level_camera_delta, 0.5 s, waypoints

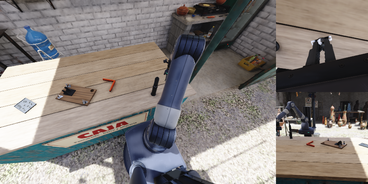R 271 630 586, 0 100 0, 69 0 72, 13. Base. Camera 1469, 0 82 57, 100 0 0

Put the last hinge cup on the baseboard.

R463491526500434500487 B500500500
